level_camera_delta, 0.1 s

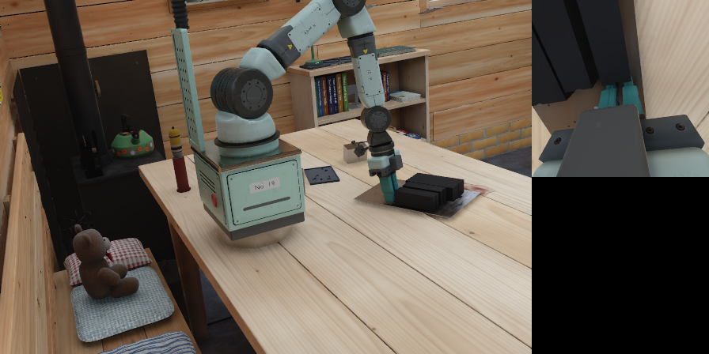R 283 599 1453, 13 99 -11, -67 0 -74, 12. Camera 622, -4 33 94, 99 11 0

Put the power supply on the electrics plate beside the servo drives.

R500500500500500500509
